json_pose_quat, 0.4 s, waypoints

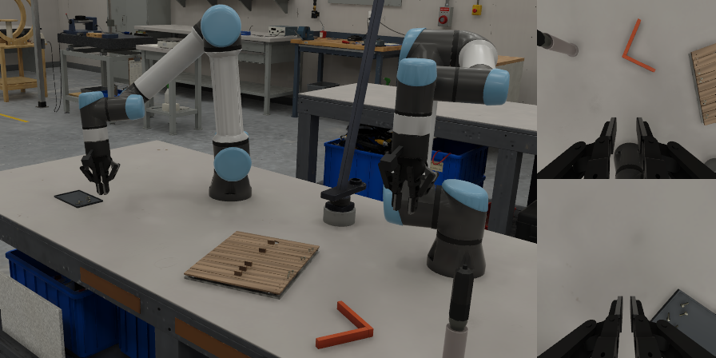R 463 -591 78, 0 15 -99, 53 -84 -12, 10. L 399 432 271, 1 1 -100, 0 -100 -1, 28. Camera 1555 1042 698, -72 -62 -29, -66 75 3
{"right": {"position": [0.463, -0.591, 0.078], "rotation": [0.070, -0.959, -0.274, -0.021], "gripper": 0.010}, "left": {"position": [0.399, 0.432, 0.271], "rotation": [0.005, -1.000, 0.000, -0.007], "gripper": 0.028}}

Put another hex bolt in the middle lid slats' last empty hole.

{"right": {"position": [0.462, -0.675, 0.054], "rotation": [0.008, -0.956, -0.294, -0.017]}}
